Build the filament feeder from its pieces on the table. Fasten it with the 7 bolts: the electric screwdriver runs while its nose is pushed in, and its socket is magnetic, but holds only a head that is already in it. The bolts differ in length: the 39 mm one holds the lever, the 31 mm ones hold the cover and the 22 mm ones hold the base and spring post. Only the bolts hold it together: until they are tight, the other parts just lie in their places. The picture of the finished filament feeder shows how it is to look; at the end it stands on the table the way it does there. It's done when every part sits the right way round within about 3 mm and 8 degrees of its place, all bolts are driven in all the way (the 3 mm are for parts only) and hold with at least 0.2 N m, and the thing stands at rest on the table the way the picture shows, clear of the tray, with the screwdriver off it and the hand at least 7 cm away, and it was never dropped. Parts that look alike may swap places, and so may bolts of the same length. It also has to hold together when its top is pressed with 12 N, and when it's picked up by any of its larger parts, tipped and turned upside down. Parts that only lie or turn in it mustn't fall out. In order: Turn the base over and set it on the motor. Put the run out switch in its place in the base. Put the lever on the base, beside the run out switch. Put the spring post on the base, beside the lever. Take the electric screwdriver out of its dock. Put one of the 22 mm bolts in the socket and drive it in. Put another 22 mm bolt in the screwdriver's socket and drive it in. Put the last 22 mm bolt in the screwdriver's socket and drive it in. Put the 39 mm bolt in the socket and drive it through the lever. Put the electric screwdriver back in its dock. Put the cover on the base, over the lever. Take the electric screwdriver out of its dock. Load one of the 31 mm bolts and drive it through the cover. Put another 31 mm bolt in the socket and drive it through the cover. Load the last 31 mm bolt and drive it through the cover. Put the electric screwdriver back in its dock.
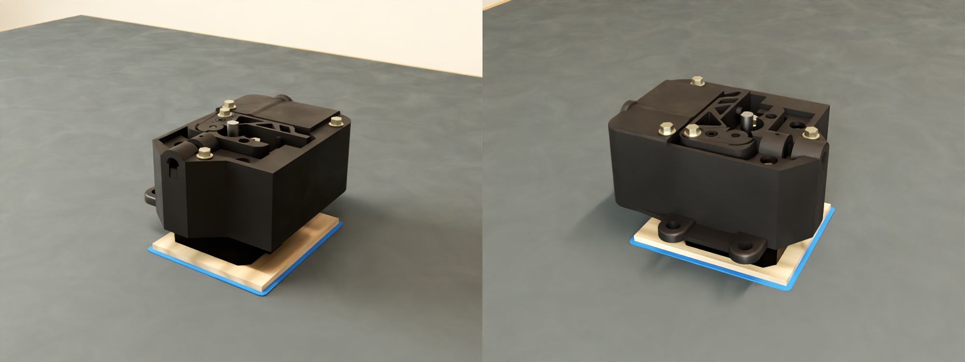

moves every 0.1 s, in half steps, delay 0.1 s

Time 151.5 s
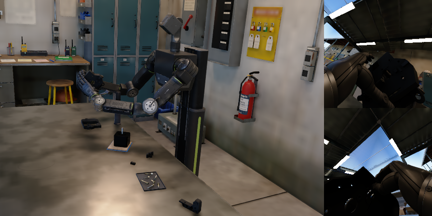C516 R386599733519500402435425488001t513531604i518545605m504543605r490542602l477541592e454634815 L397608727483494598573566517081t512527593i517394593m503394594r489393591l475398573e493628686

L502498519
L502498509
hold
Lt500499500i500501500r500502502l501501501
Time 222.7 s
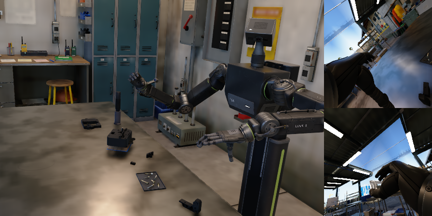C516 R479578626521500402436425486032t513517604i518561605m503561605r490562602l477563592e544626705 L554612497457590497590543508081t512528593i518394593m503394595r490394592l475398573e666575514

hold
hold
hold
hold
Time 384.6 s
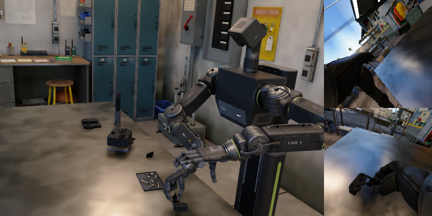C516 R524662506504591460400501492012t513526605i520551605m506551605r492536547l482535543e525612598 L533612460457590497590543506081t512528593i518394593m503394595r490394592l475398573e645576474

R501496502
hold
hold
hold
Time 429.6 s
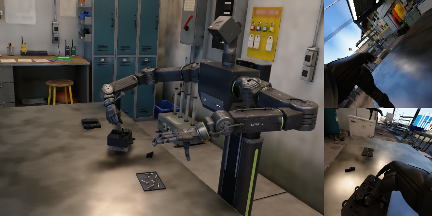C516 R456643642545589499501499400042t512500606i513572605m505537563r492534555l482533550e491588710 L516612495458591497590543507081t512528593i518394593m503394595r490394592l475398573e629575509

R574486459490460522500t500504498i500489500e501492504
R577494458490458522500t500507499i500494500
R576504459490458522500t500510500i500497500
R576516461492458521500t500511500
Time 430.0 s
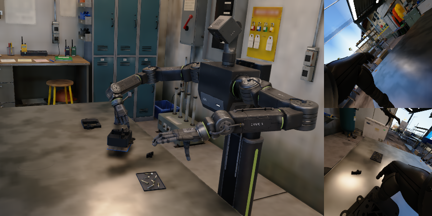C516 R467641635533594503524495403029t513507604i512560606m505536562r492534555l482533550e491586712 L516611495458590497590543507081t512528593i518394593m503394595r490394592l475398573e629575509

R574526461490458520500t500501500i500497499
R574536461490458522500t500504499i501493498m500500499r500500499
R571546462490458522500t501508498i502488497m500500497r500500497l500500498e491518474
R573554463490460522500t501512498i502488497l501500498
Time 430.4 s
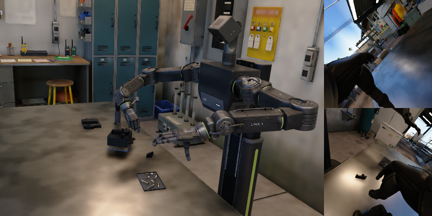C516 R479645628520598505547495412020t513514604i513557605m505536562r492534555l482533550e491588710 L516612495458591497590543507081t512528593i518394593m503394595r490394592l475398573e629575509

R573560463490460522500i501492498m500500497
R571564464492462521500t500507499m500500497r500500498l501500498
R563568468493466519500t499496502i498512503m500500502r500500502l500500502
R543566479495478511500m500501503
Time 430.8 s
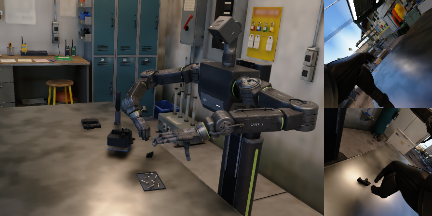C516 R491655622506600502567498426003t514526603i515545602m505536558r492534552l483533548e490592705 L516612495458591497590543507081t512528593i518394593m503394595r490394592l475398573e629576509

R521558492496488505500
R506538500m500500502r500500502
hold
R501506502i500501500
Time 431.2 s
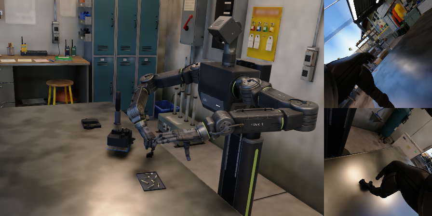C516 R496665619501600501574500433014t513521605i513558605m505537561r492534555l483533550e490598701 L516612494458591497590543507081t512528593i518394593m503394595r490394592l475398573e629576509

hold
hold
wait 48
R502502501
R502506501499500502500
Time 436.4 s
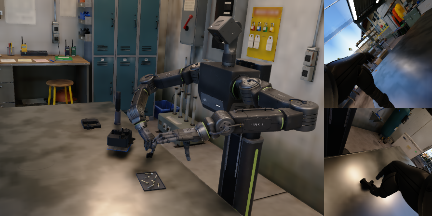C516 R496666619501600501574499433015t512520605i513559605m505537562r492534556l483533550e490598701 L516612494458590497590543507081t512528593i518394593m503394595r490394592l475398573e629576509

R499510502
R499512502
R499512502e497500495
R501514502
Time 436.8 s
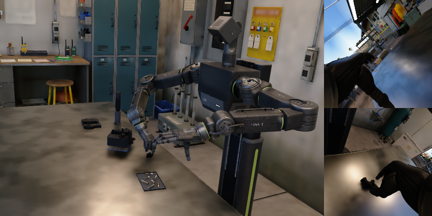C516 R496668619501600500574500433015t512520605i513559605m505537562r492534556l483533550e490599701 L516612494458590497590543507081t512528593i518394593m503394595r490394592l475398573e629576509

R501514502
R501512502
R501508502
hold
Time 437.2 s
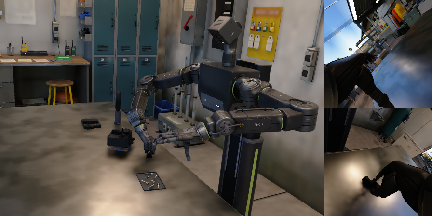C516 R496670619501600501574500433015t512520605i513559605m505537562r492534556l483533550e490599700 L516612494458590497590543507081t512528593i518394593m503394595r490394592l475398573e629576509

hold
hold
Rt500506500i500496500
hold
Rt500506500i500496500
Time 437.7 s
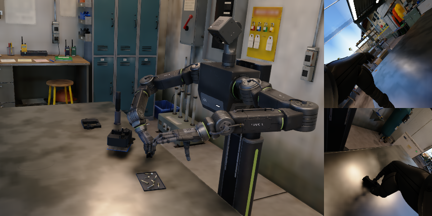C516 R496670619501600501574500433011t512523605i513557605m505537562r492534556l483533550e490599700 L516612494458590497590543507081t512528593i518394593m503394595r490394592l475398573e629576509

Rt500505500i500496500
Rt500505500i500498500
Rt500505500i500501500
Rt500505500
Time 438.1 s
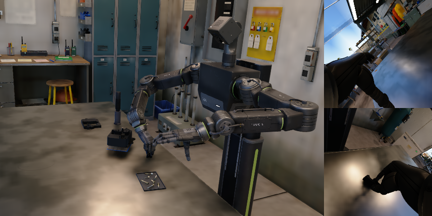C516 R496670619500600500574500433004t513528605i513553605m505537562r492534556l483533550e490599700 L516612494458590497590543507081t512528593i518394593m503394595r490394592l475398573e629576509

Rt500506500
Rt500506500
Rt500504498i500496499
Rt501507497i501491498m500500498r500500498l500500498
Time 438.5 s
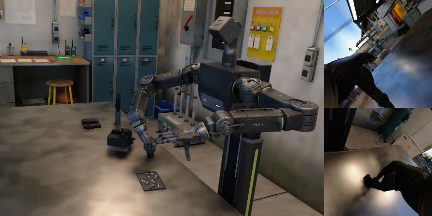C516 R496670619500600500574500433000t513533605i513556605m505537562r492534556l483533550e490599700 L516612495458590497590543507081t512528593i518394593m503394595r490394592l475398573e629576509

Rt501507496i501489497m500500497
Rt501508497r500500497l500500498
Rm500500497l500500498
Ri501492498r500500498
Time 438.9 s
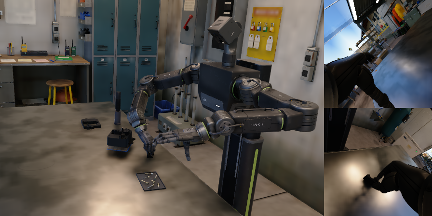C516 R496670619500600500574500433000t512533604i513554605m505537560r492534553l482533548e490599700 L516612494458590497590543507081t512528593i518394593m503394595r490394592l475398573e629576509

Rm500500497r500500498l500500498
Rr500500498
Rm500500497r500500498l500501498
Rr500500498
Rm500500498r500500498l500501498
Rm500501498r500501498
hold
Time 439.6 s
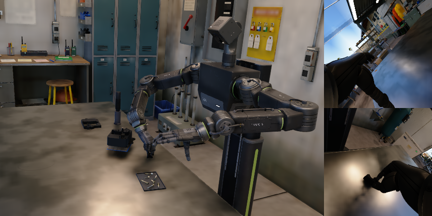C516 R496670619500600500574500433000t513534604i513554605m505537554r492534549l482534544e490599700 L516612494458590497590543507081t512528593i518394593m503394595r490394592l475398573e629576509

Rl500501499
Rr500501499
hold
hold
Rr499501499
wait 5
Ri501491497
hold
hold
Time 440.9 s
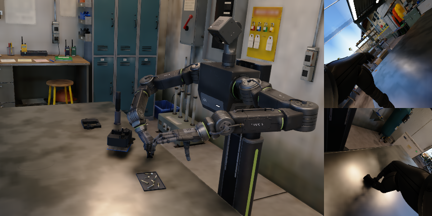C516 R496670619500600500574500433000t513534604i513554605m505538553r491536547l482535543e490599700 L516612494458590497590543507081t512528593i518394593m503394595r490394592l475398573e629576509

hold
Ri501492498
hold
Rt500508497
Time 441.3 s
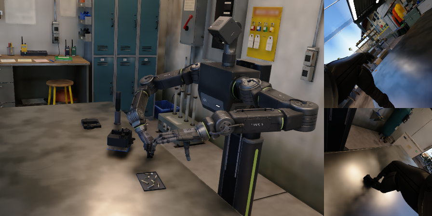C516 R496670619500600500574500433000t512533604i513554605m505538553r491536547l482535543e490599700 L516612494458590497590543507081t512528593i518394593m503394595r490394592l475398573e629576509

hold
hold
hold
hold
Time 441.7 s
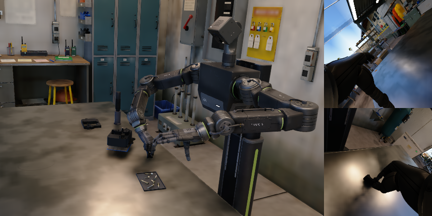C516 R496670619500600500574500433000t512534604i513554605m505538553r491536547l482535543e490599700 L516612494458590497590543507081t512528593i518394593m503394595r490394592l475398573e629576509

hold
hold
Rt501508498
hold
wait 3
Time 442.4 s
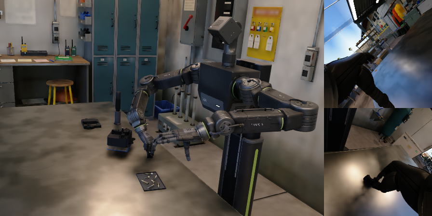C516 R496670619500600500574500433000t512533605i513554605m505538553r491536547l482535543e490599700 L516612494458590497590543507081t512528593i518394593m503394595r490394592l475398573e629576509

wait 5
Rt502508497
hold
hold
Rt501508497
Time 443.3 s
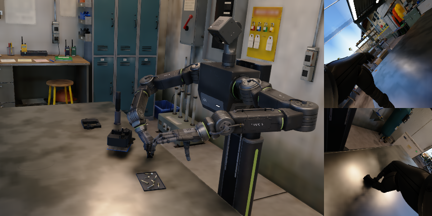C516 R496670619500600500574500433000t512534605i513554605m505538553r491536547l482535543e490599700 L516612494458590497590543507081t512528593i518394593m503394595r490394592l475398573e629576509

Ri502491497
hold
hold
Ri501492498
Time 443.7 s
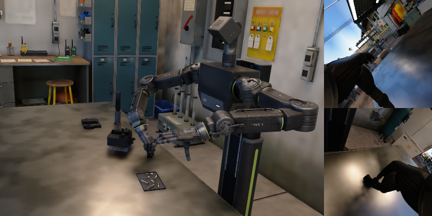C516 R496670619500600500574500433000t513533604i513553605m505538553r491536547l482535543e490599700 L516612494458590497590543507081t512528593i518394593m503394595r490394592l475398573e629576509

hold
hold
hold
hold
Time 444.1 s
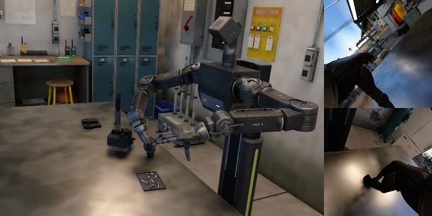C516 R496670619500600500574500433000t513533604i513554605m505538553r491536547l482535543e490599700 L516612494458590497590543507081t512528593i518394593m503394595r490394592l475398573e629576509

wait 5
R501496502
R499480502
R497458503
R486436513498508499500
R474422526498520499500
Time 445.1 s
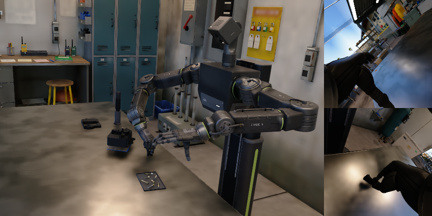C516 R495666619500600500574500433000t513533604i513554605m505538553r491536547l482535543e490598701 L516612494458590497590543507081t512528593i518394593m503394595r490394592l475398573e629576509

R457418542496530499500
R445420555496538499500
R437426561494544498500e528452575
R432432564494546498500
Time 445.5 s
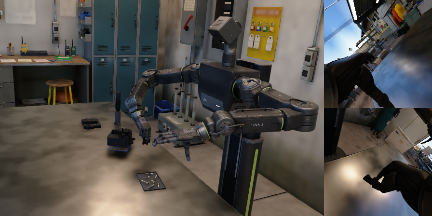C516 R488653626500600498561498421000t513533604i513554605m505538553r491536547l482535543e492592710 L516612495457590497590543507081t512528593i518394593m503394595r490394592l475398573e629576509

R430440561494546498500
R430450561496546499500
R430462561496546499500
R428472563496546499500
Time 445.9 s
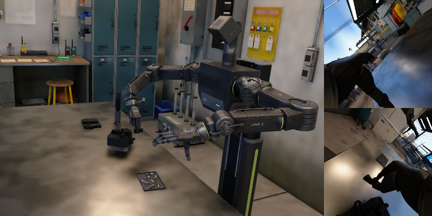C516 R476643636501600495537495407000t513533604i513554605m505538553r491536547l482535543e497585722 L516612495458590497590543507081t512528593i518394593m503394595r490394592l475398573e629575509

R428482563494546498500
R428490563494546500500
R430500561494546500500t501507498
R431506559496546501500
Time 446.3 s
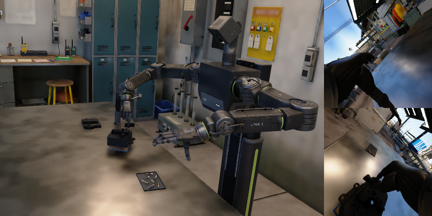C516 R463640646500600492511492401000t513533604i513554605m505538553r491536547l482535543e502582729 L516612495458590497590543507081t512528593i518394593m503394595r490394592l475398573e629575509

R441516552496540501500
R455528541498532501500t501508497
R473534528
R487530515500510500500
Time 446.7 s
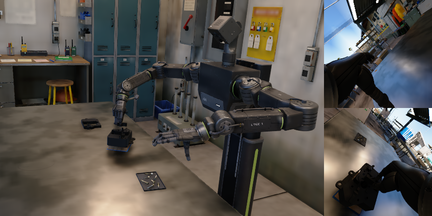C516 R454643653498599490491490401000t513533605i513553605m505538553r491536547l482535543e506582732 L516611495458590497590543507081t512528593i518394593m503394595r490394592l475398573e629575509

R496522505
hold
R502506501
hold
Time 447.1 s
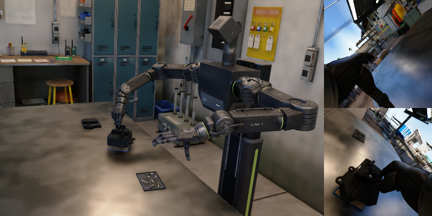C516 R453647655498599490486490401000t513533604i513553605m505538553r491536547l482535543e505583732 L516612495458591497590543507081t512528593i518394593m503394595r490394592l475398573e629575509

hold
hold
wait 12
Rt502508498
hold
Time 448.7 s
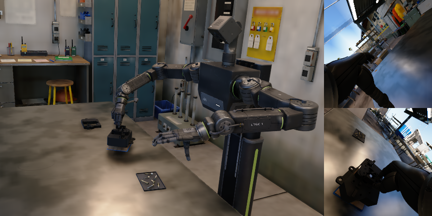C516 R453648655498599490487490401000t513533604i513553605m505538553r491536547l482535543e505583732 L516612495458591497590543507081t512528593i518394593m503394595r490394592l475398573e629575509

hold
Rt501508497i501491497
hold
hold
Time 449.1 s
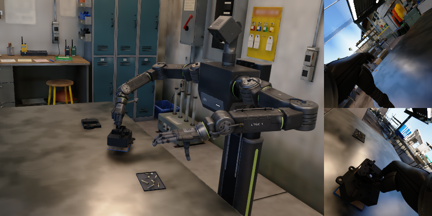C516 R453648655498599490487490401000t513533605i513553605m505538553r491536547l482535543e505583732 L516612495458591497590543507081t512528593i518394593m503394595r490394592l475398573e629575509

Ri501492498
hold
hold
hold
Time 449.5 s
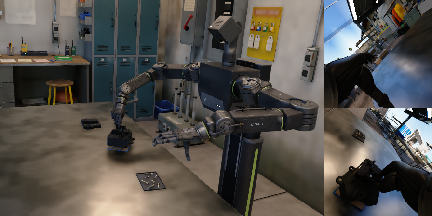C516 R453648655498599490487490401000t513533604i513553605m505538553r491536547l482535543e505583732 L516612495458591497590543507081t512528593i518394593m503394595r490394592l475398573e629575509

hold
Rt500508497
hold
hold
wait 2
